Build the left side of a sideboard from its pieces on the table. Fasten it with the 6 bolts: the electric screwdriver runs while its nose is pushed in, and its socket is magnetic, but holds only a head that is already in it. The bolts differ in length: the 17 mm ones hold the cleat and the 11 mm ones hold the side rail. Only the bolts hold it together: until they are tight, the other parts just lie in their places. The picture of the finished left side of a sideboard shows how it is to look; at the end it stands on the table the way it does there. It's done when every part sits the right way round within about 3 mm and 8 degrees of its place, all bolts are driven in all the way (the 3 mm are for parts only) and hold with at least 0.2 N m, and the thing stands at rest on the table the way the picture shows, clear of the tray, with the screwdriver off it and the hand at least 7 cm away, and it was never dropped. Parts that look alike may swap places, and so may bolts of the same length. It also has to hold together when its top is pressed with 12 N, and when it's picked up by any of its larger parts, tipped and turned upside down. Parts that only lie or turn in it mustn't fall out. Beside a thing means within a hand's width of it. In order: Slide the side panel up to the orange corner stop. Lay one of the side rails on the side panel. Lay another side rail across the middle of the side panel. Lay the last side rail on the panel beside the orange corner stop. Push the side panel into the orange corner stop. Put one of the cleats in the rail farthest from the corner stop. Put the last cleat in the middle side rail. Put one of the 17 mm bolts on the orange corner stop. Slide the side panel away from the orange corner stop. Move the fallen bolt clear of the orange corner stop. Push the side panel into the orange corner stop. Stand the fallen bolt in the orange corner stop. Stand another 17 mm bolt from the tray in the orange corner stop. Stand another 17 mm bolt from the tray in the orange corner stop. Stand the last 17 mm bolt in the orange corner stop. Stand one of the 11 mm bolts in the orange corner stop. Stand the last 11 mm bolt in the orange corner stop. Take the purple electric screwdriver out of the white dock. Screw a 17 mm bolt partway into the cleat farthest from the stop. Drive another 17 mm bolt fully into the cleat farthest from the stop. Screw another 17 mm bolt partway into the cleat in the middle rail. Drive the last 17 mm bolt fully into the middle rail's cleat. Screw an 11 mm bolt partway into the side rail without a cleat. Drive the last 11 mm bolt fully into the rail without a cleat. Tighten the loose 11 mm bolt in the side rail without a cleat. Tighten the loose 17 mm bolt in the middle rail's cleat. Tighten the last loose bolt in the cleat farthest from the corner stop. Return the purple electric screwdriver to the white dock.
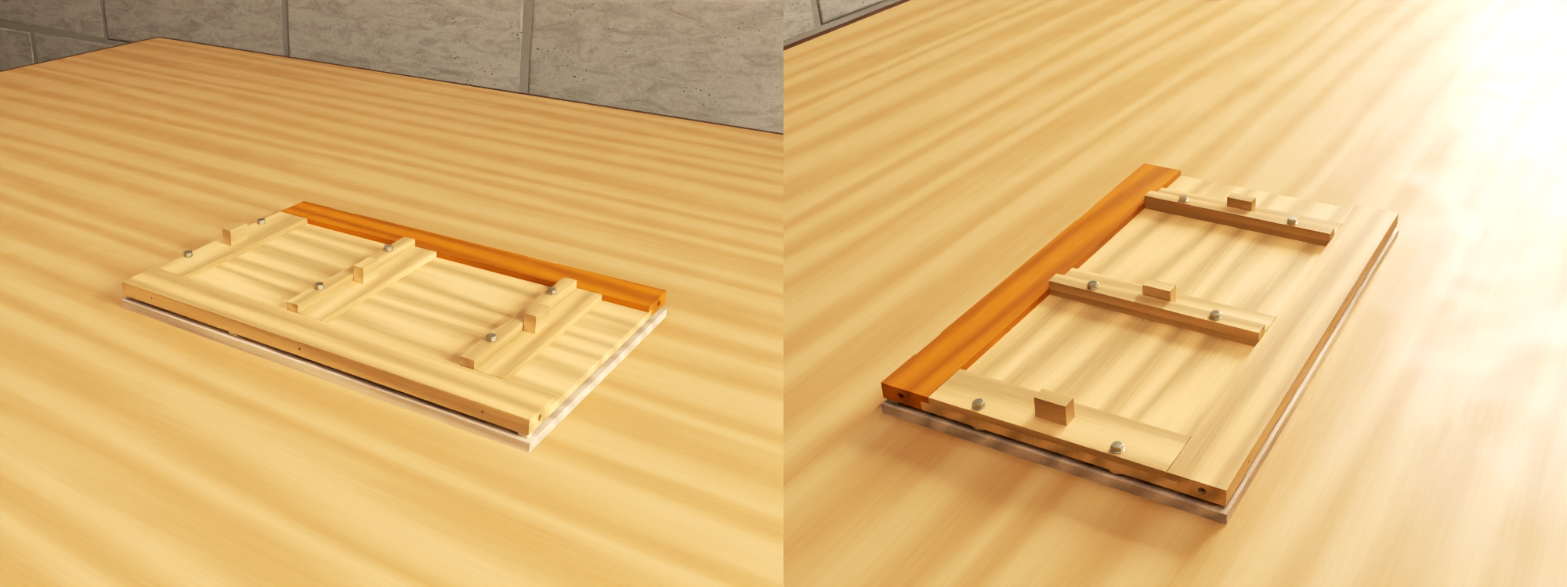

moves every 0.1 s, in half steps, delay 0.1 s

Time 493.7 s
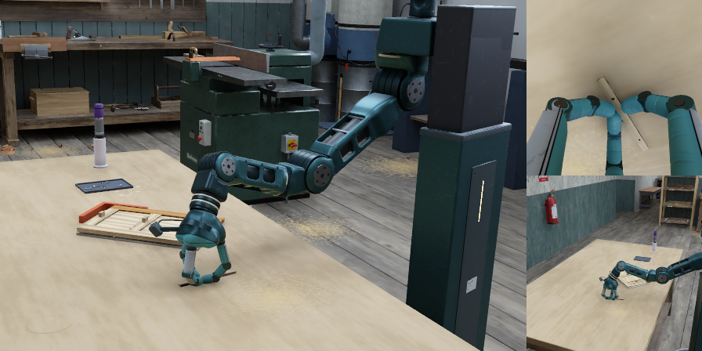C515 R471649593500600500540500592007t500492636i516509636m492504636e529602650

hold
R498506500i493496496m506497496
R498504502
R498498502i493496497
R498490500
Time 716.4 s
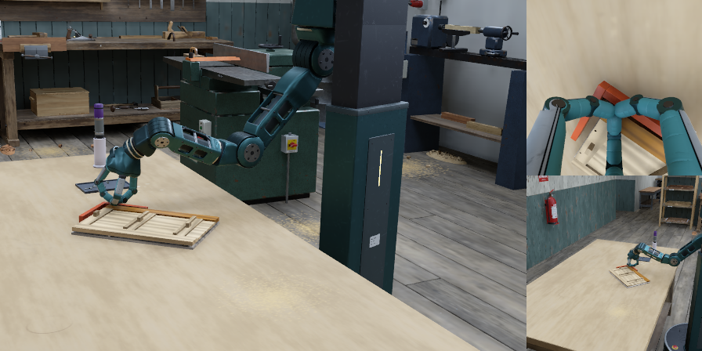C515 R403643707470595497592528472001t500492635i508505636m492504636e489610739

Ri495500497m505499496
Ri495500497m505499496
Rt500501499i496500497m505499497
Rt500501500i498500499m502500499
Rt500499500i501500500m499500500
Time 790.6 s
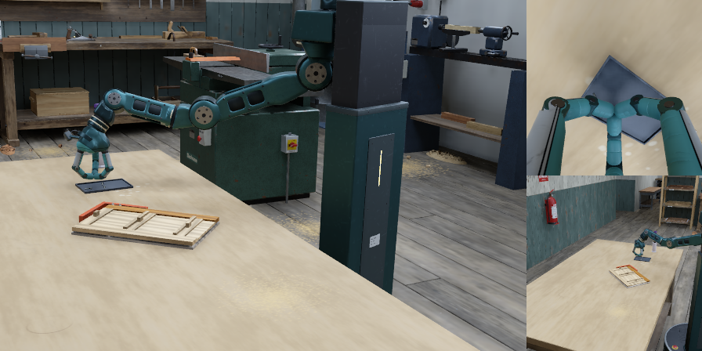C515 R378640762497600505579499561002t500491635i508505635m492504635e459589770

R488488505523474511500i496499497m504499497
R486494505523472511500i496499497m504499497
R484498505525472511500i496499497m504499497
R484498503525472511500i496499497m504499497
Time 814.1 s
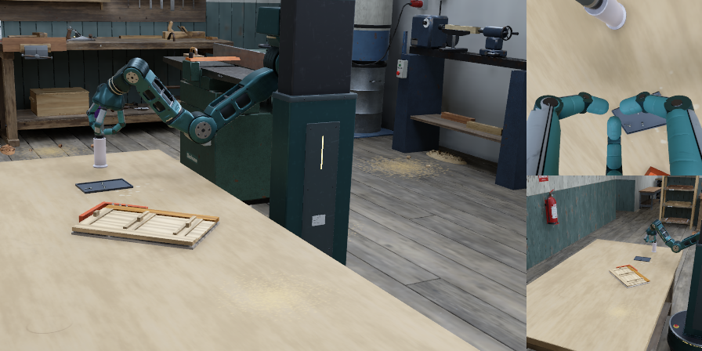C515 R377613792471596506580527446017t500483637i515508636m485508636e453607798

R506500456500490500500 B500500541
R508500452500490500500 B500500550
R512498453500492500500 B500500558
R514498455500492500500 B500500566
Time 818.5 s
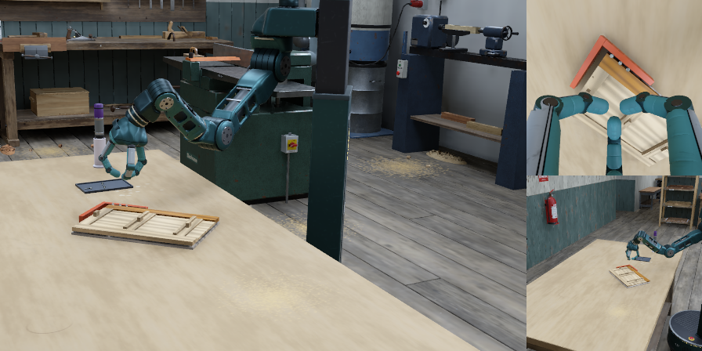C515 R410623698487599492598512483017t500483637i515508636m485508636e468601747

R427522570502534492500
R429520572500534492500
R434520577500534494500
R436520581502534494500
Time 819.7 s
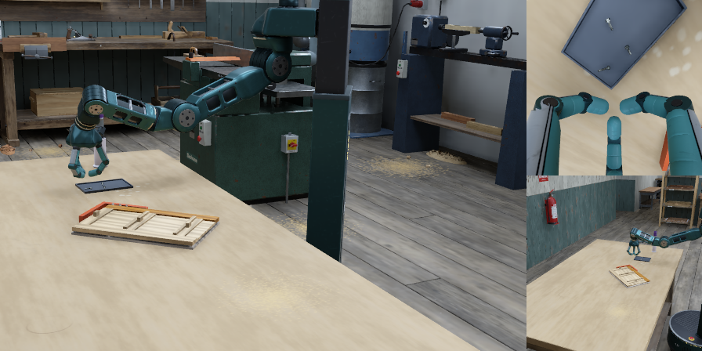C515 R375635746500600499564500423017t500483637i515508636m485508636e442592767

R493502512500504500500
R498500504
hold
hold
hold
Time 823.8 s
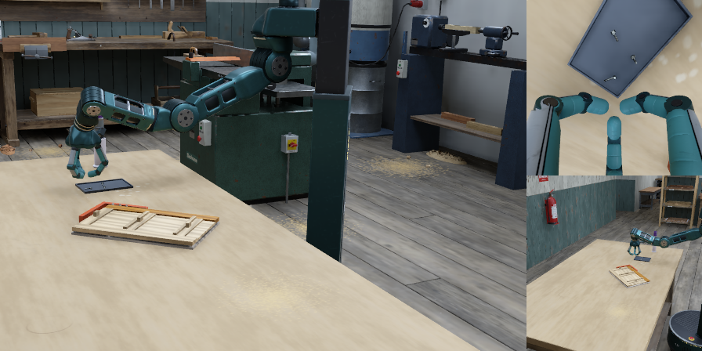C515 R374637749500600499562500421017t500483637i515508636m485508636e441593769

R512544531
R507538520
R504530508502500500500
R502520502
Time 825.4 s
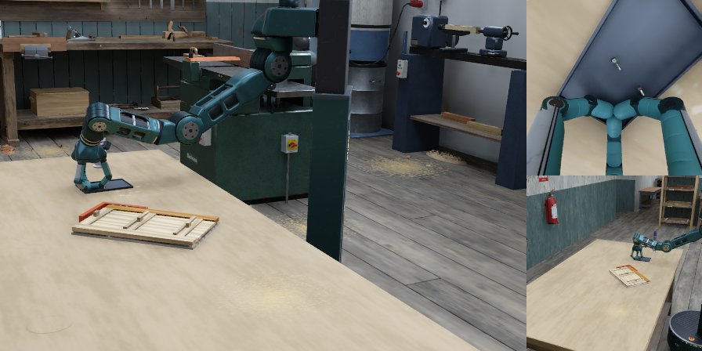C515 R377648755500600500562500421003t500490634i508504633m491505633e444603774

Rt500501500m502499500
R500500500t500502500i498499500m502499499
Rm502499499
Rm503498499
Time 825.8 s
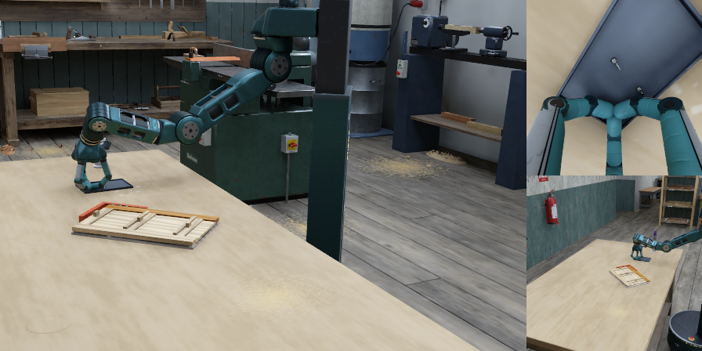C515 R377648755500600500562500421002t500490635i507504634m491505634e444602774

Rt500502499i498499499
Ri497498499
R498502500m503498498
hold
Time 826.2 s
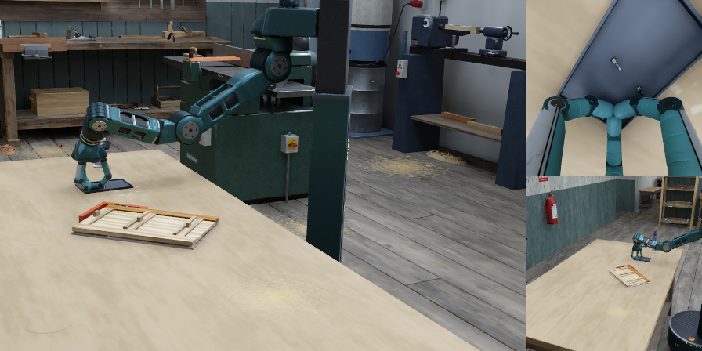C515 R377648755500600500562500421002t500490635i507504634m492505635e444602774

hold
hold
hold
hold
hold
hold
Ri498499499m504498497
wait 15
R500500500
R500496500
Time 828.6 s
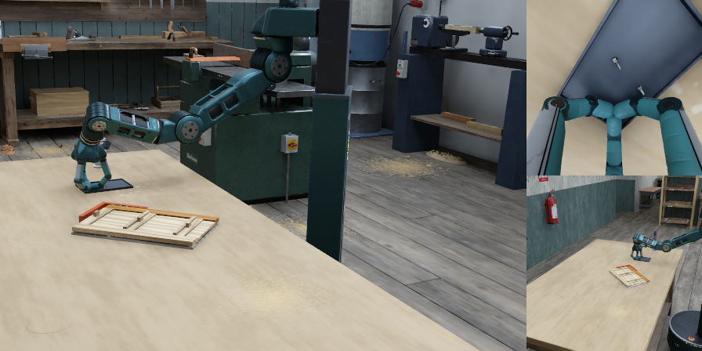C515 R376648755500600500562500421002t500490635i507504634m492505635e444602774

R500492500
R500482498498500500500
R500470496496502502500
R497464488492506504500m504498496
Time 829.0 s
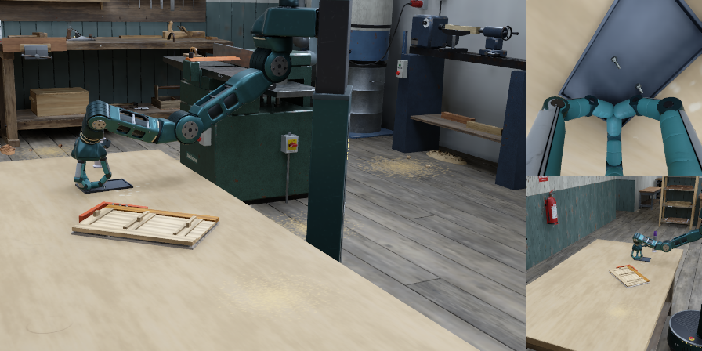C515 R377646755500600500562500421002t500490635i507504634m492505635e444602773

R495462480488510509500
R490466468485516511500
R490476460479520513500
R490488456475522515500m504498497
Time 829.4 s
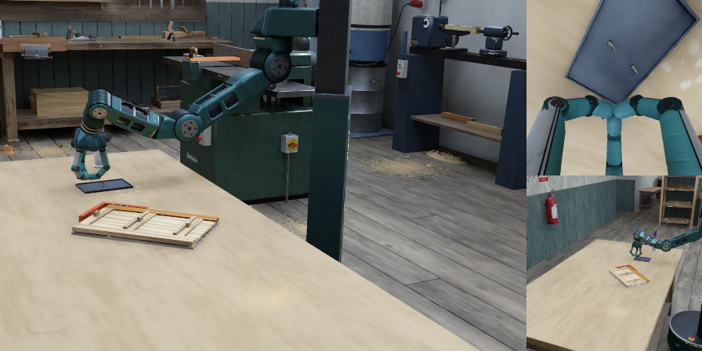C515 R375639751494599492556497417002t500490635i507504634m492505634e443600773

R490496456475524515500
R488498457475524513500
R488498457475524513500
R488498461475524513500
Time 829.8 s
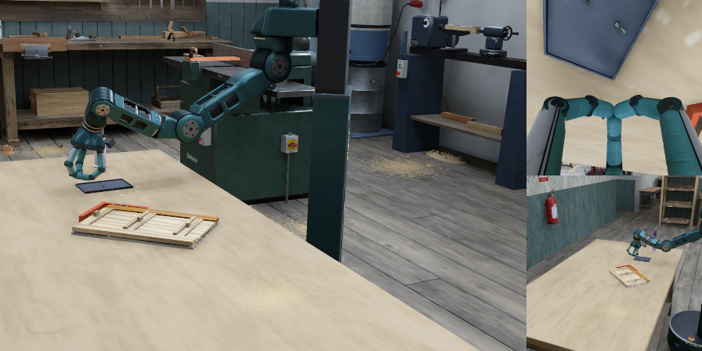C515 R373637741481595476542486410002t500490635i507504634m492505634e444601771

R490496462473524513500
R490496462473524511500t500502499
R492496464472526509500
R492494466474526509500
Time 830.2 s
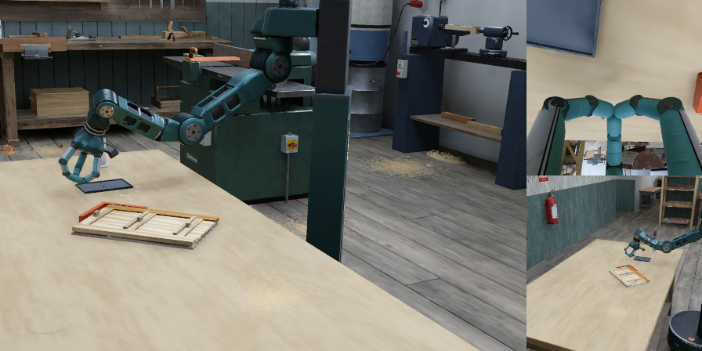C515 R370636733467587463528472408002t500490635i507504634m492505634e446603771

R492494468474526509500
R493494470472526509500
R495494472472526507500
R495494474474526505500
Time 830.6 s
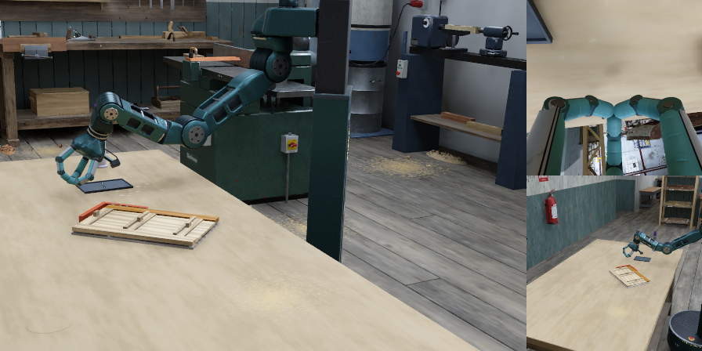C515 R368634725454576455512456411002t500490635i507504635m492505634e448605770

R495492476474524505500
R497492478474526505500
R497490480472526503500
R499490480472526501500
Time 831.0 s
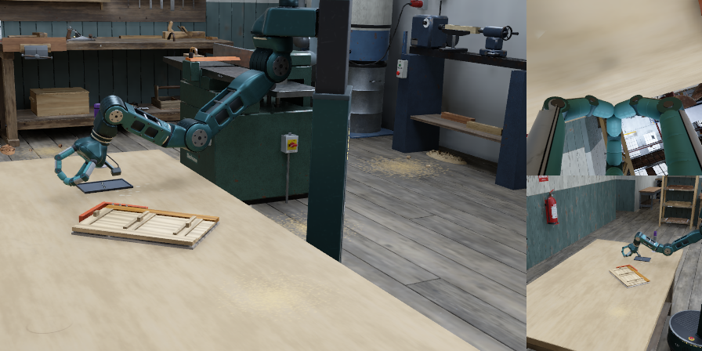C515 R366633720442565452498440420002t500490635i507504635m492505634e450607770

R499488484474526501500
R501488484474526501500
R501488486474528501500
R502488490474528499500
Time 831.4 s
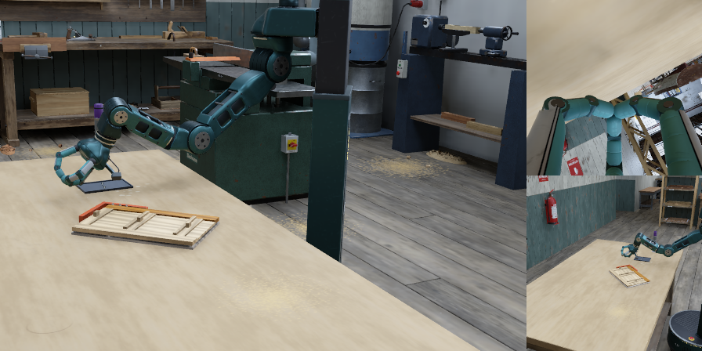C515 R366630716432555452485425435002t500490635i507504635m492505634e452609769

R502490492474526497500
R504492492474526497500
R506492492474528497500
R508494494474528495500
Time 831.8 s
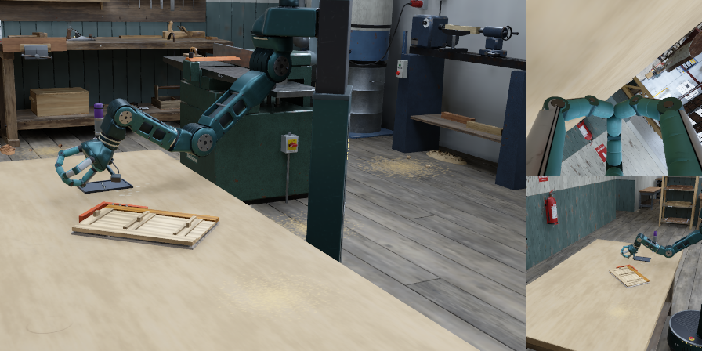C515 R366628715423547457473415455002t500490635i507504635m492505634e454611769

R510496496474526493500
R510498498476526493500
R510498498476526493500
R512500497476528493500
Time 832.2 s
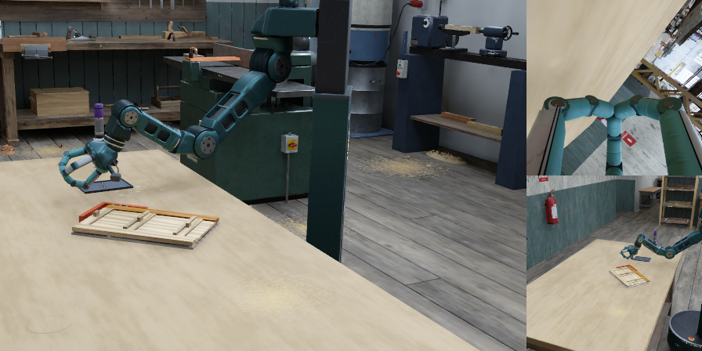C515 R368626714417543465462410478002t500490635i507504635m492505634e456612768

R514500497476528491500
R516502499475526489500m504498497
R518502501475526489500m504498497
R520504501475526489500m504498497
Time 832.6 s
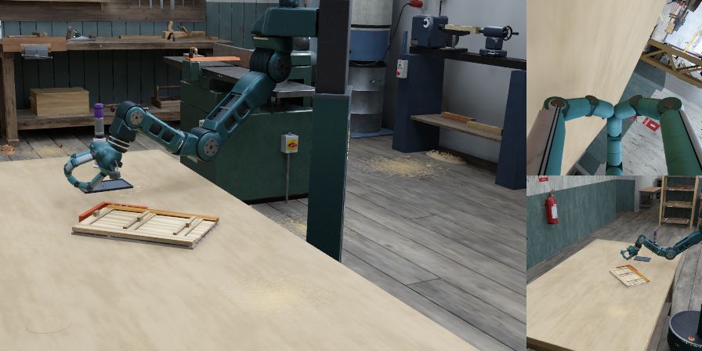C515 R371627714414543474455411502002t500490635i507504635m492505634e458614768

R522506499477526487500m504498497
R522506499477526485500m504498497
R524508499477526485500m504498497
R526510499477526485500m504498497
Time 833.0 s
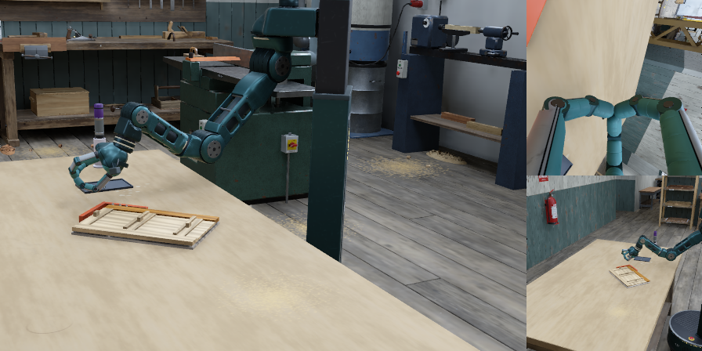C515 R375628714414548483449418527002t500491635i507504635m492505634e460615768

R528508501479526485500m504498497
R530508499479526483500m504498497
R532510498479526481500m504498497
R534510496479526481500m504498497
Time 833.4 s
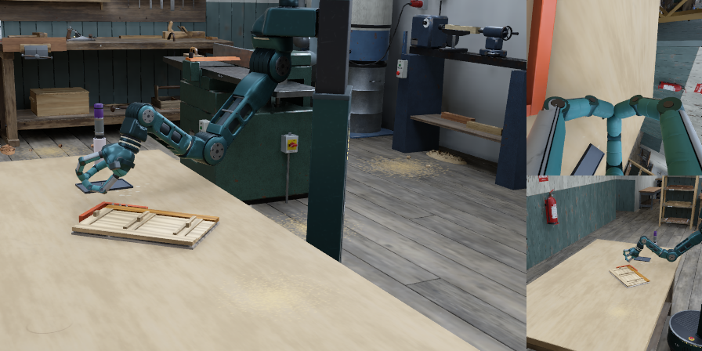C515 R381630714417556491448430549002t500491635i507504635m492505634e462617767

R536510496479526481500m504498497
R538506496481524479500m504498497
R538504496481524477500m504498497
R540502494483524477500m504498497
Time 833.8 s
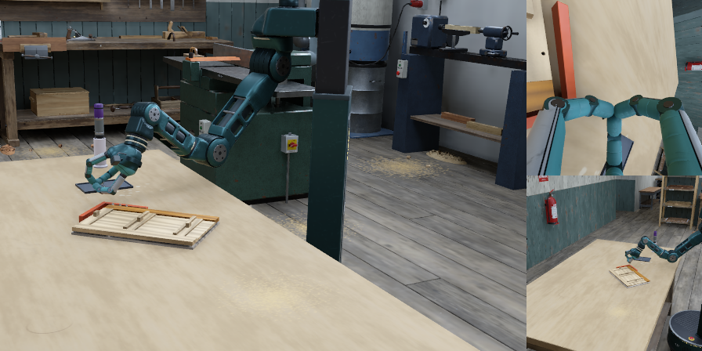C515 R389632714425566497450446568002t500491635i507504635m492505634e464618767

R544504494483524477500m504498497
R546504492483524477500m504498497
R546504494483524477500m504498497
R548502492485524475500m504499497
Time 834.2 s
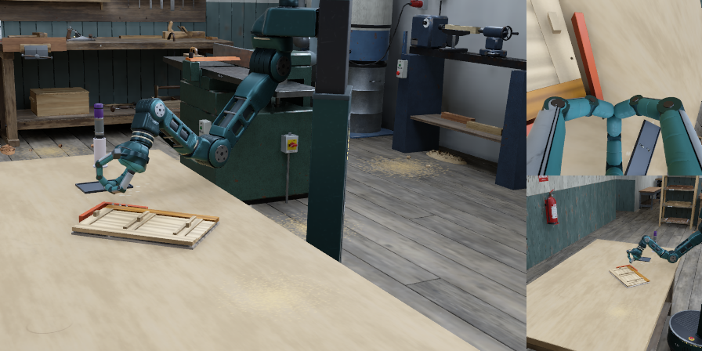C515 R398633712437578500455464582002t500491635i507504635m492505634e465618766

R550502492485522473500m504499497
R550500490485522473500m504499497
R554500489487522473500m504499497
R550498490489520475500m504499497
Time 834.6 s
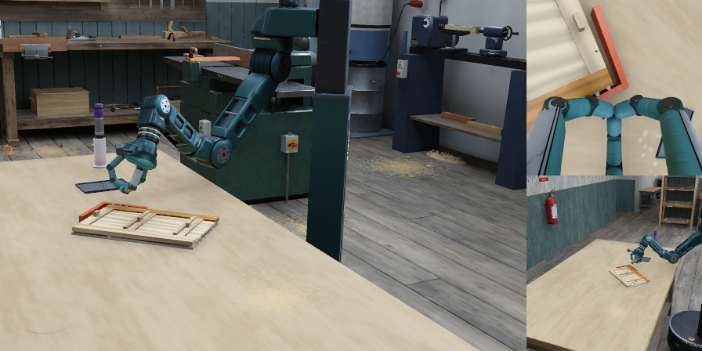C515 R409634710453588500465482592002t500491635i507504635m492505634e466619766

R544500492489518477500m504499497
R534500492491514482500m504499497
R524500495495510488500m504499497
R512500497498504494500
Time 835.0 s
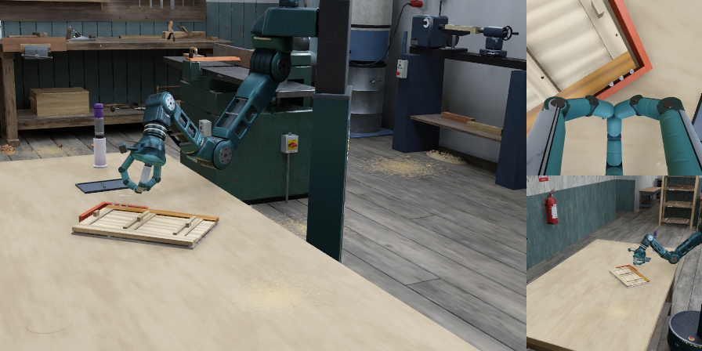C515 R419634708468595498475494597001t500491635i507504635m492505634e468619765

hold
R500500500
R500500500
Rm504499498
Rm504499498
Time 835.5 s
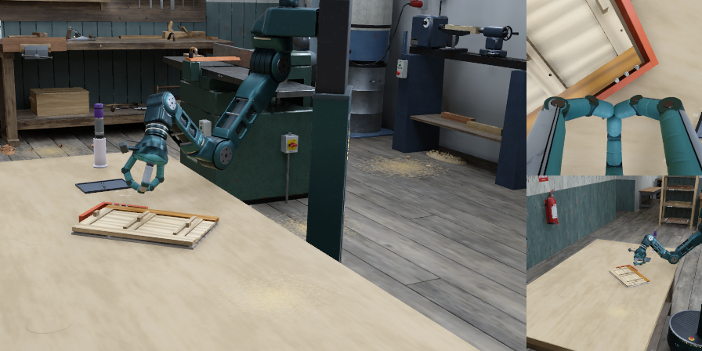C515 R421634708471596497477496597001t500491635i507504635m492505634e468619765

Rm504499498
hold
Rm504499497
Rm504499497
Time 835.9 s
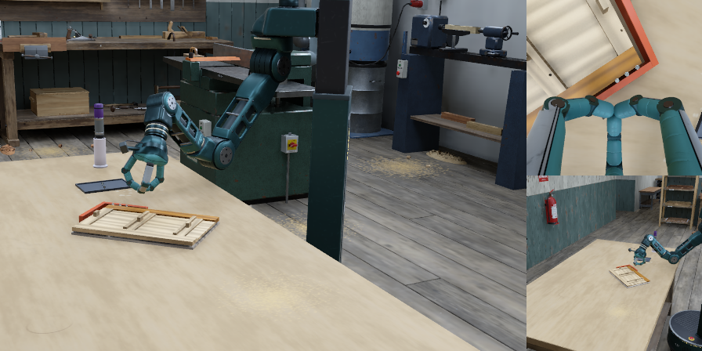C515 R421634708470596497477496597001t500490635i507504635m492505634e468619765

Rm504499497
Rm504499498
Rm504499498
Rm504499498
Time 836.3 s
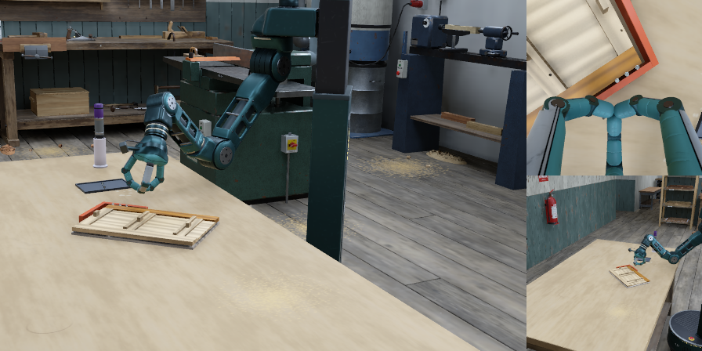C515 R421634708470596497477496597001t500490635i507504635m492505634e468619765

Rm504499497
Ri497498498m504499497
Rm504499497
Rm504499497
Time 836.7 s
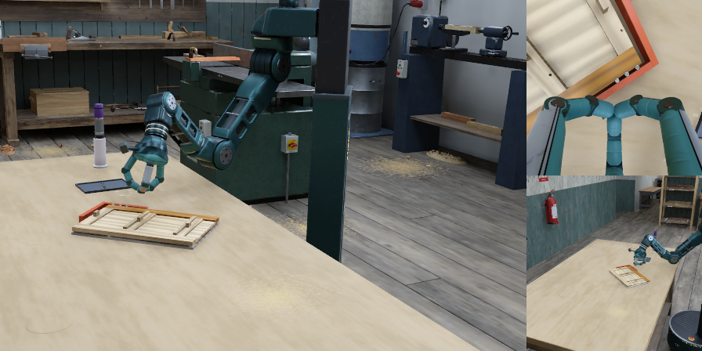C515 R421634708470596497477496597001t500490635i507504635m492505634e468619765

Rm504499498
Rm504499498
Rm504499498
Rm504499497
Rm504499497
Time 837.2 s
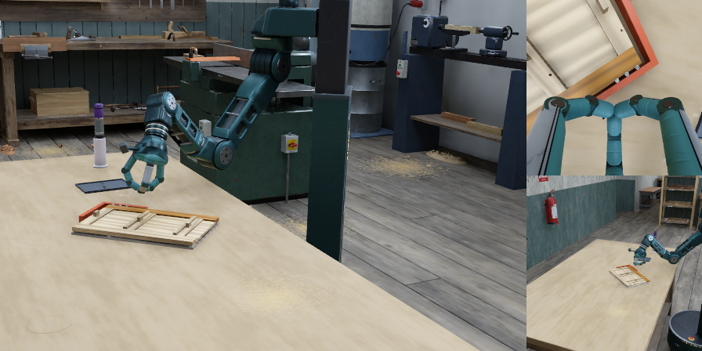C515 R421634708470596497477496597001t500490635i507504635m492505635e468619765

Rm504499497
Rm504499498
Rm504499498
Rm504499498
